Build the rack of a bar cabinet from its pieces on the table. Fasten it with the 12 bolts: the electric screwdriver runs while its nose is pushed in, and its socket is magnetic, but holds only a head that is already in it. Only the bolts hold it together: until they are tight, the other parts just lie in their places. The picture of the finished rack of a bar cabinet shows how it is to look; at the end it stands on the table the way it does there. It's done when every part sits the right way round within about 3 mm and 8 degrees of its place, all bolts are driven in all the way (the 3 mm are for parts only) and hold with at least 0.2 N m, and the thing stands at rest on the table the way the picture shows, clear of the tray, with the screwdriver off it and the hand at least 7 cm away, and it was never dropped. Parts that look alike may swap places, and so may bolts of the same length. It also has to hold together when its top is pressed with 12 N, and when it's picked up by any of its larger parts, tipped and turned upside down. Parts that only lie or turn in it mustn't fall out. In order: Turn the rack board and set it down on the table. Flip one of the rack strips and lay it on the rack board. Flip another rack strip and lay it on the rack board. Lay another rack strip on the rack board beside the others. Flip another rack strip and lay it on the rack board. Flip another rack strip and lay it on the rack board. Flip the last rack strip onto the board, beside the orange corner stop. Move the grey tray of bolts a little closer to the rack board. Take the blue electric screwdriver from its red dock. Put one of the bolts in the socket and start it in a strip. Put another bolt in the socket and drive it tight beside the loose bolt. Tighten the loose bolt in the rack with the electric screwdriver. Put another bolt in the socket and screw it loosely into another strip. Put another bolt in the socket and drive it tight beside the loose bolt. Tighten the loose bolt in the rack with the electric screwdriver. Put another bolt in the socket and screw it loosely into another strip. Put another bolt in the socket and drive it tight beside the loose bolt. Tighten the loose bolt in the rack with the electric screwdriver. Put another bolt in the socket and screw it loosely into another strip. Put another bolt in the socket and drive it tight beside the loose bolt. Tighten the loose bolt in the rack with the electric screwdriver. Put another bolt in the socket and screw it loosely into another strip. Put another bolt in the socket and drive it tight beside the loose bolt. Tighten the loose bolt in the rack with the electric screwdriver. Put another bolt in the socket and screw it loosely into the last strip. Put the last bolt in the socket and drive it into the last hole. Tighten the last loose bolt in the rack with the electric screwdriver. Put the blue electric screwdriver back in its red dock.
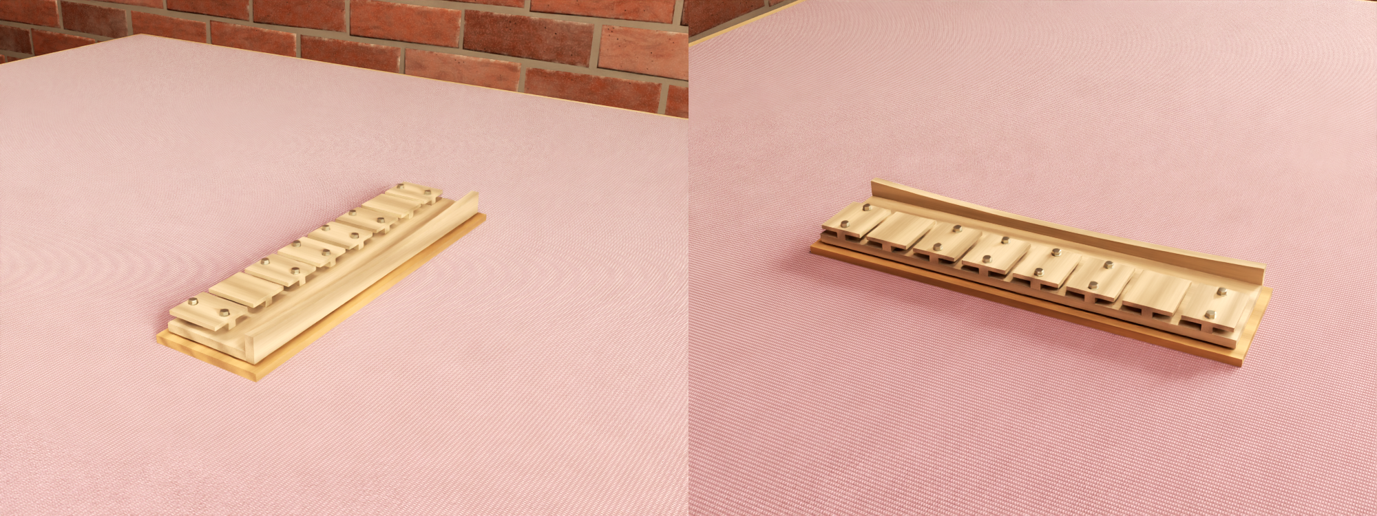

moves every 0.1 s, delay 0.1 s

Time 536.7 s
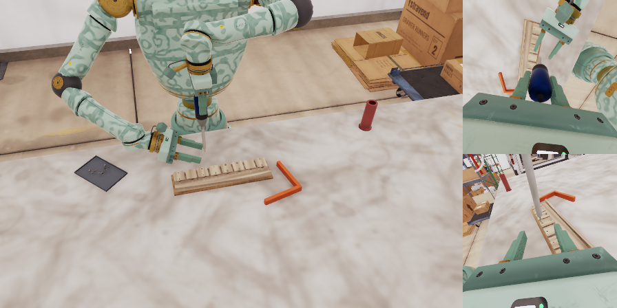C543 R477716482594534498499497400056e366676523 L479670480499600501478498597037e543609512

R512507488500485519500 L516507487
R512508489500487518500 L515510487
R512510489500491512500 L514515488
R512511491500495506500 L511518490
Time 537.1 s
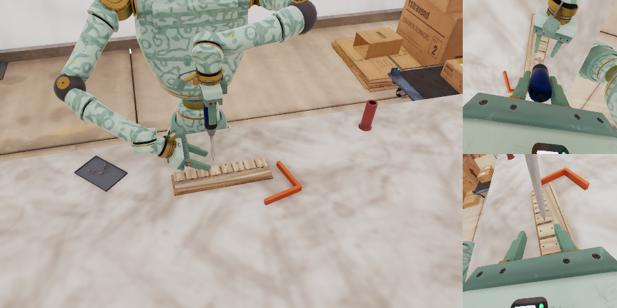C543 R482720477581557515519499402056e377667505 L486674474499600501478499597037e546613512

R509509496 L505516495
R504505500 L501511500
R501502501
L500500501
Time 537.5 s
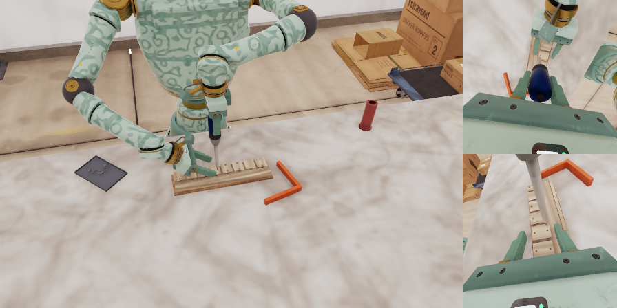C543 R485724475579559518522500402056e384667502 L488681472499600501478499597037e548619512

hold
hold
hold
hold
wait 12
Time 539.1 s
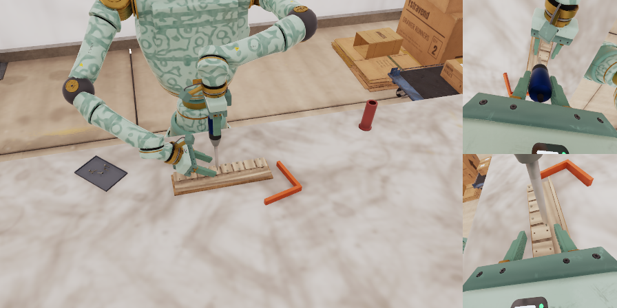C543 R485724475579559518522500402056e384668502 L488681472499600501478499597037e548619512

R500500501500500500494
R502502501 L499499501
R505504502 L498500500
R505506502 L498500500
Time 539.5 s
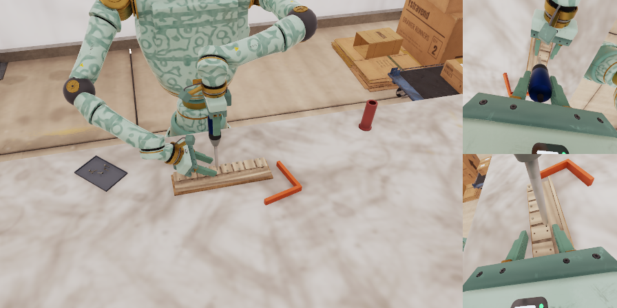C543 R486724475579559518522500402050e384668502 L488681472499600501478499597037e548619512

R503506501 L498500501
R502503501
R501501501499500500503
hold
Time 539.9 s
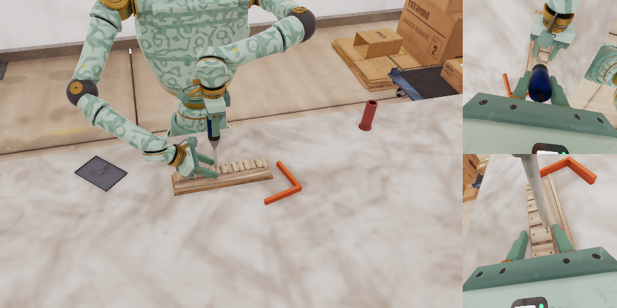C543 R487727476579559518522500402050e386669502 L487682472499600501478499597037e547619512

R499499500
R499499500500500500460
R500499500500500500460
R500499501500500500460
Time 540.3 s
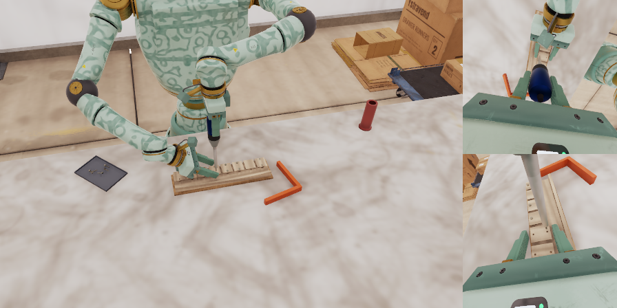C543 R487727475579559517522499402040e386669502 L487682472499600501478499597037e547619512

R500499501500500500490
R500500501500501500490
R500500500500500500490
hold
R500499501500500500500
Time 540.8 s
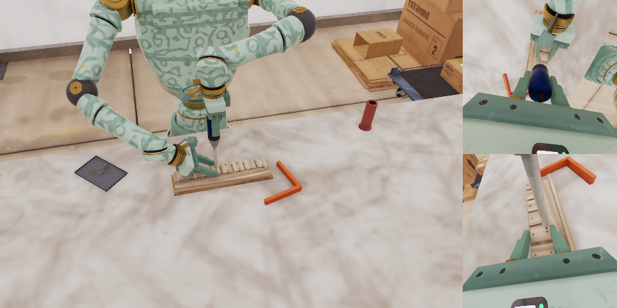C543 R487727475579559517521499402040e386669502 L487682472499600501478499597037e547619512

hold
hold
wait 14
L500499501
L499503501
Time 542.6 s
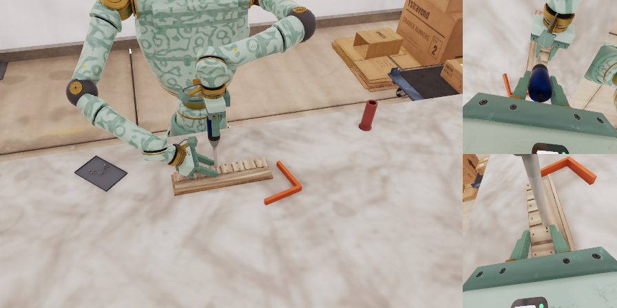C543 R487727476579559517522500402040e386669502 L487682472499600501478499597037e547619512

L498508501
R500500500 L499506501
hold
hold
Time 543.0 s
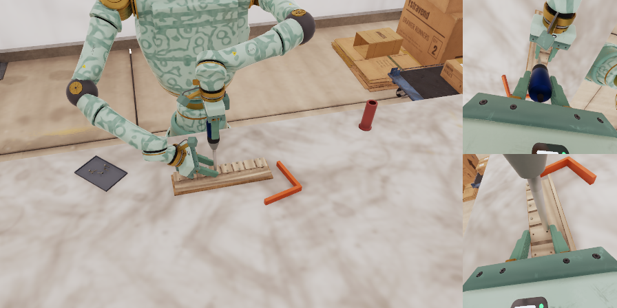C543 R487727475579559517522500402040e386669502 L487685472499600501478499597037e546621512

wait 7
L500499501
L500500501
L500502501
L500503501
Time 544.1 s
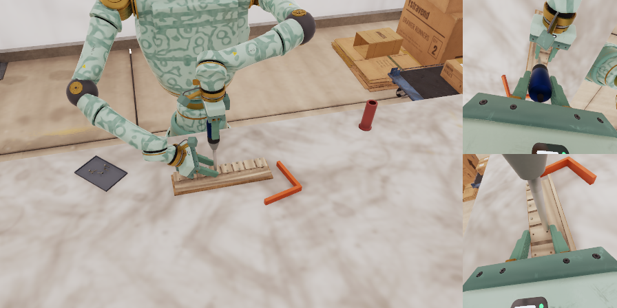C543 R487727475579559517522500402040e386669502 L487685472499600501478499597037e547621512

L500503501
L500503501
L500503501
L500503501
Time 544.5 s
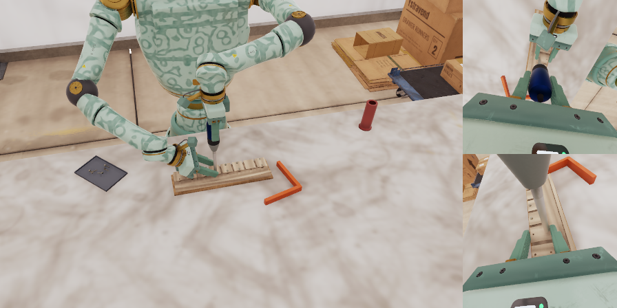C543 R487727476579559517522500402040e386669502 L487687472499600501478499597037e547622512

hold
L500502501
hold
L500503501
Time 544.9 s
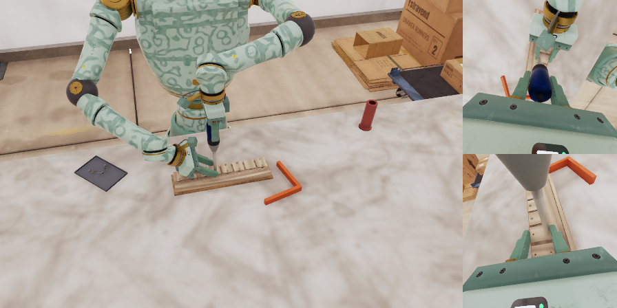C543 R487727476579559517522500402040e386669502 L487687472499600501478499597037e546623512

hold
hold
hold
hold
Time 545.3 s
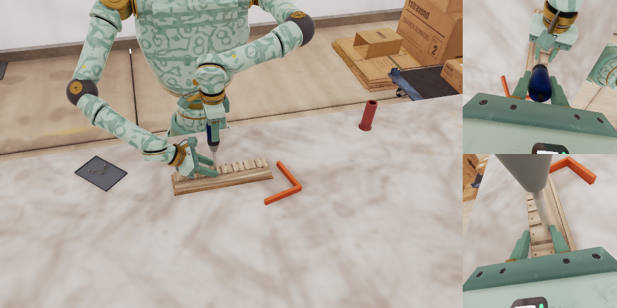C543 R487727476579559517522500402040e386669502 L487687472499600501478499597037e546623512

hold
L500503501
hold
hold
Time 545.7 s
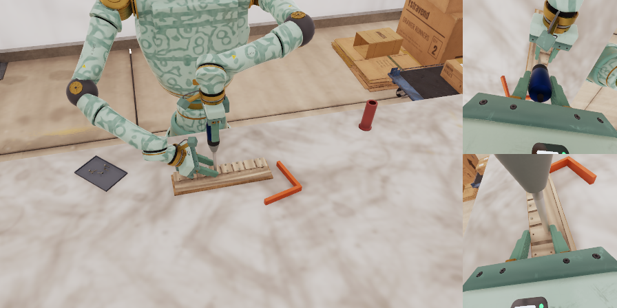C543 R487727476579559517522500402040e386669502 L487687472499600501478499597037e546623512

hold
hold
hold
Le501506500
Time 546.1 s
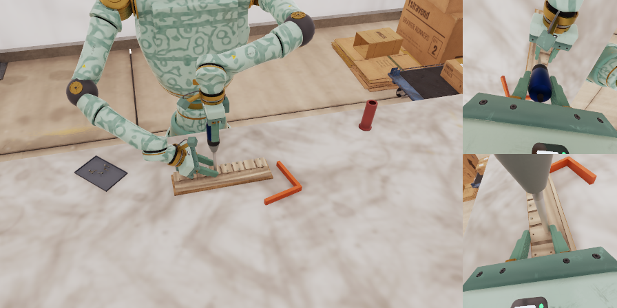C543 R487727476579559517522500402040e386669502 L487687472499600501478499597037e546623512

L500501501
L501497500
L500492500
L500489500
